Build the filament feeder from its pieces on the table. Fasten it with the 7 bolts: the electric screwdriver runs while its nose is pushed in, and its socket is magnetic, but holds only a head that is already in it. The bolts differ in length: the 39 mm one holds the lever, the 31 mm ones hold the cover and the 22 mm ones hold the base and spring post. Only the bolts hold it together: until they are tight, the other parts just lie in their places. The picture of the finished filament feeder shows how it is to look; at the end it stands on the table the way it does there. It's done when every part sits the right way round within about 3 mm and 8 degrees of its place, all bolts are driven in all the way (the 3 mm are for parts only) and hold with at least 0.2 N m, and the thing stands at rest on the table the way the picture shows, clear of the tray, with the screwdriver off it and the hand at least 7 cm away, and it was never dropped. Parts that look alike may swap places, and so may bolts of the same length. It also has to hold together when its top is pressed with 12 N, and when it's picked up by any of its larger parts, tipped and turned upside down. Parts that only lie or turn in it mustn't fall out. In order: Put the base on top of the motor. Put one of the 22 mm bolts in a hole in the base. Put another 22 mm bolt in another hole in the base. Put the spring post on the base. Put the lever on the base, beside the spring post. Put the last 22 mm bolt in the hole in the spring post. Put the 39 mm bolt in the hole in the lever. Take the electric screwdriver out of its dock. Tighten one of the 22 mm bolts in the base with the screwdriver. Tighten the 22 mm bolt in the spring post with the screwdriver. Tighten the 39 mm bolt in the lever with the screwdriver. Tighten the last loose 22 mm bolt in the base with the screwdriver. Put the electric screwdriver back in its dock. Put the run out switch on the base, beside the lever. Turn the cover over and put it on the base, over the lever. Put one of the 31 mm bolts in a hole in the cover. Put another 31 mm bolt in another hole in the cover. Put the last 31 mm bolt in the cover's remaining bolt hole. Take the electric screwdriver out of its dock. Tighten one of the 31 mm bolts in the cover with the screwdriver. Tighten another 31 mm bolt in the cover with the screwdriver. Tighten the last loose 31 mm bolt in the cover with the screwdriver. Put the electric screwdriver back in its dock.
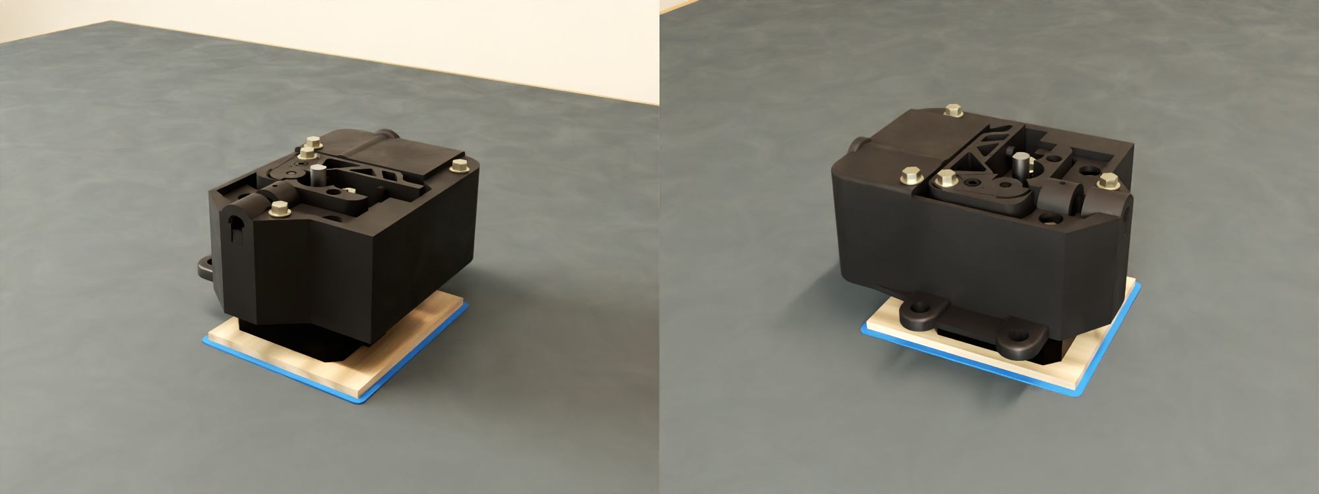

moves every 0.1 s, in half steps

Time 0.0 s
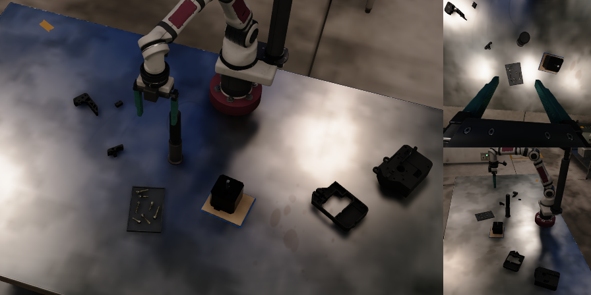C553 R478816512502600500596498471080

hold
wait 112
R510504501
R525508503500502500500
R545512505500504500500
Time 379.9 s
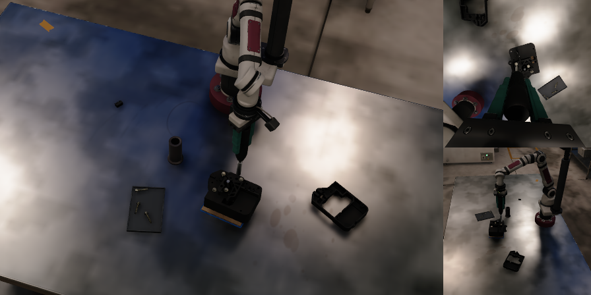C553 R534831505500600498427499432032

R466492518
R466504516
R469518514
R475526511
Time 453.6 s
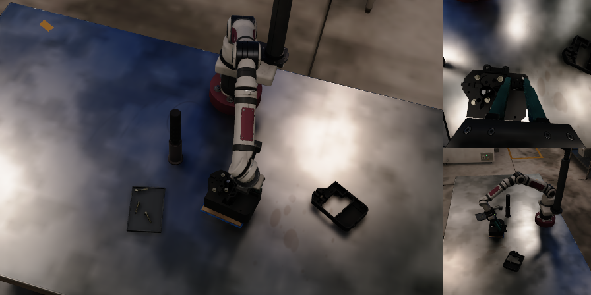C553 R544870498520590538590499456028

hold
R498494498
R498492496
R497488494
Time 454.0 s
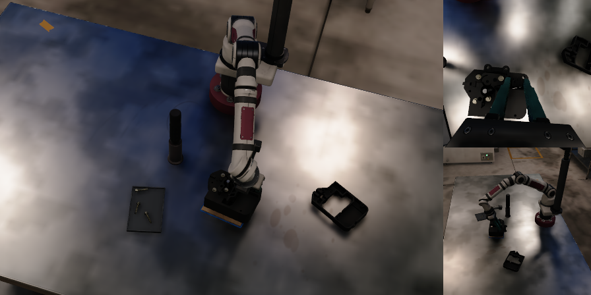C553 R544869498520590538590499456028

R497486494
R499486494
R501486494
R503486496499500504500
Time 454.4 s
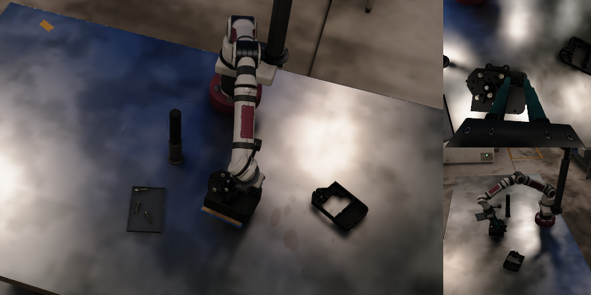C553 R543866496520590538590499456028

R508488499497500506500
R516492500497502508500
R524494499497502510500
R532496500496502517500
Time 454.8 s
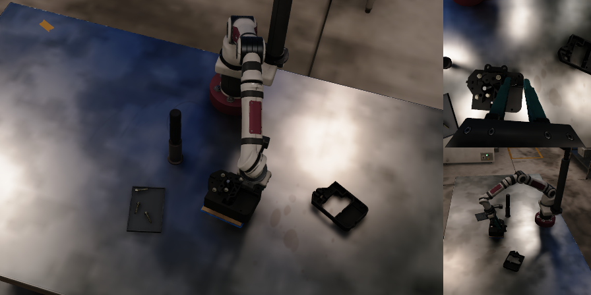C553 R547864496515592536589503455028

R543498503493502521500
R557502503489502526500
R569504502486504532538
R581508502478506535500
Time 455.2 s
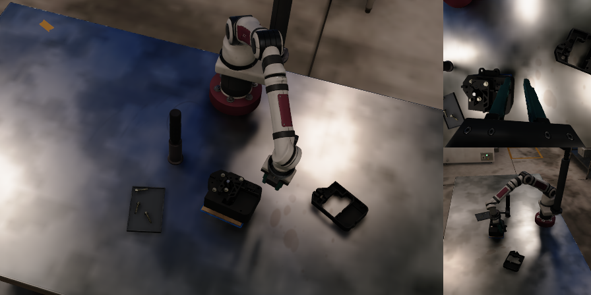C553 R558864497496596528586517452029

R591510503474506537500
R595512502470506536500
R597514500466506532500
R597516500463504529500
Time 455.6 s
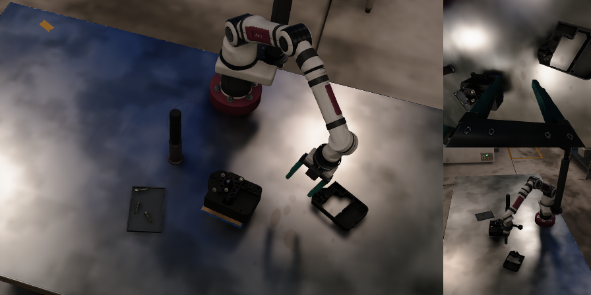C553 R578866498471595507577528443066

R599520500459504527500
R597522500456504521500
R597524498456502518500
R597528498453500514500
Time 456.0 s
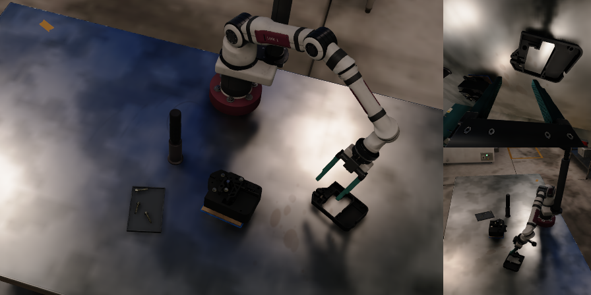C553 R599870498454586480571522433066

R597532498451500512500
R588532497457500507500
R576530497462498503500
R556524497470498502500
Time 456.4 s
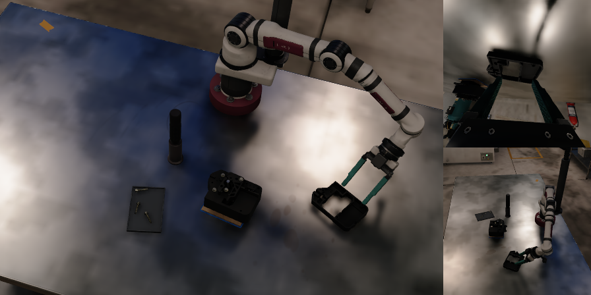C553 R618876499449572454570504429066

R536518498480498500500
R518510498490498499500
hold
hold
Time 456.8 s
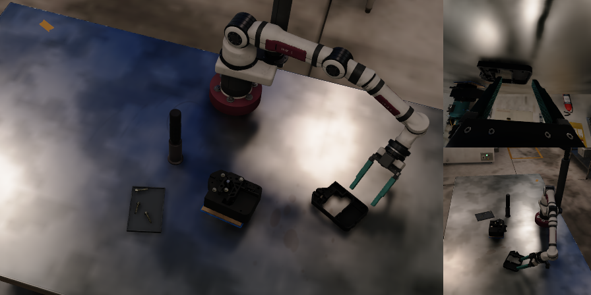C553 R623879499449568447570498429066

hold
hold
hold
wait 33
R500502498
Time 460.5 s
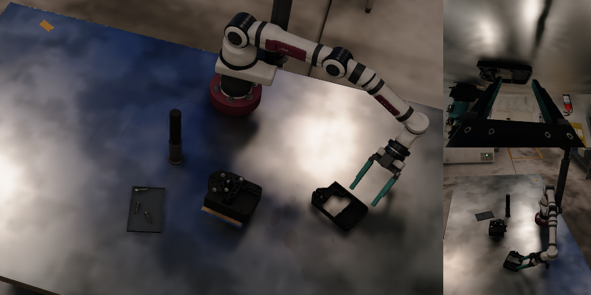C553 R623879498449568447571498429066

R499504492
R496508486500500502500
R494512483
R491518479
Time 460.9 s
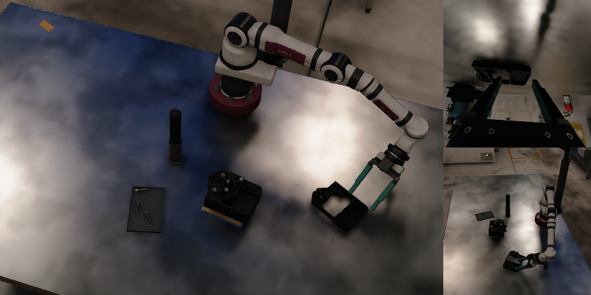C553 R622881495448567447571498429066

R487520475500502500500
R485522478
R483524480
R484520482
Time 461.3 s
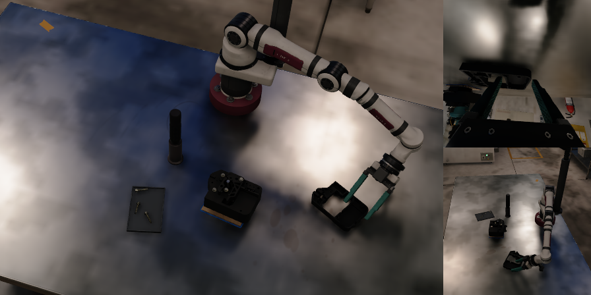C553 R619886491448567448570499428066

R486516488
R491512491
R495506495
R498502496
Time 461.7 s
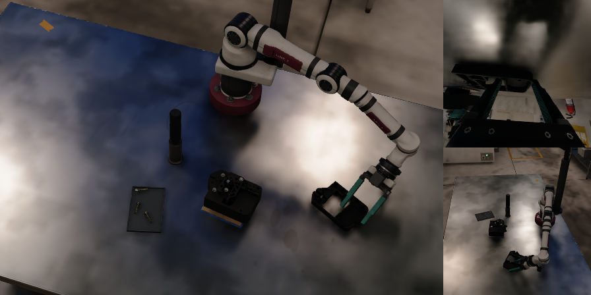C553 R617888489448567448570498428066

hold
hold
R500500500500500500460
R500500500500500500460
R500500500500500500460
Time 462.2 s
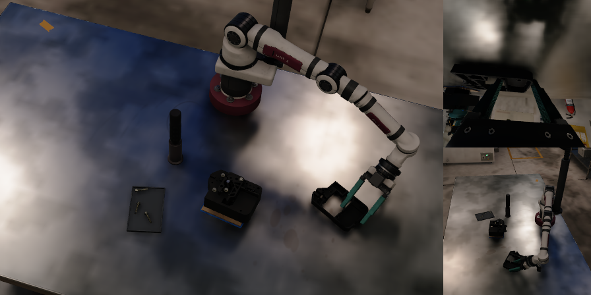C553 R617888489448567448570498428055

R500500500500500500460
R500500500500500500490
R500500500498500500490
R500500500498500500490
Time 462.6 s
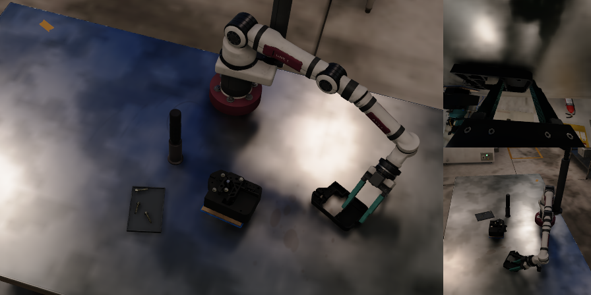C553 R617888489448567447570498429053

hold
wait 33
R500498500
R500492500
R496482499503500496500
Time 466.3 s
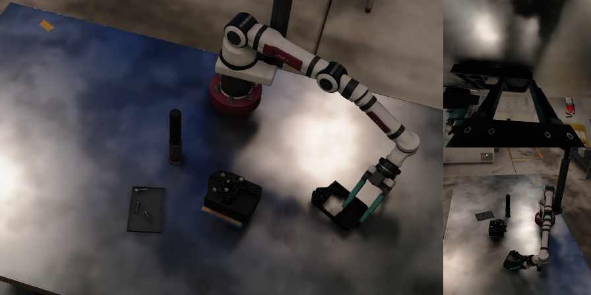C553 R617887489448567447570498429053

R490472497509502489500
R481466496514506480500
R471462495519510472500
R463464492526514463500
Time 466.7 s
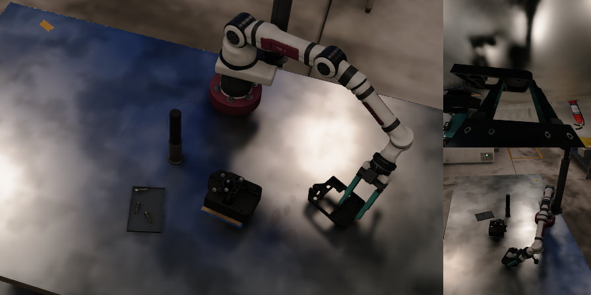C553 R612880488459581458566494425053

R459468491529516456500
R456472489530516452500
R454476487530516450500
R454478487530516450500
